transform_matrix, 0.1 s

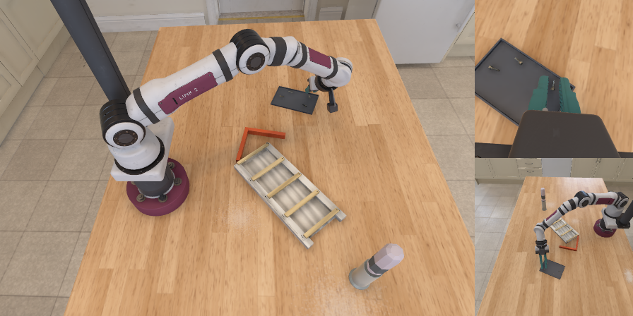R 468 360 804, -10 61 -79, 99 16 -1, 14. Camera 282 -392 1489, -7 57 -82, 100 3 -6
matrix: -0.121 0.988 -0.100 0.468 0.779 0.157 0.607 0.360 0.615 -0.005 -0.788 0.804; gripper: 0.014

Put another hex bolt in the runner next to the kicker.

matrix: -0.087 0.994 -0.074 0.468 0.784 0.114 0.611 0.361 0.615 -0.005 -0.788 0.797
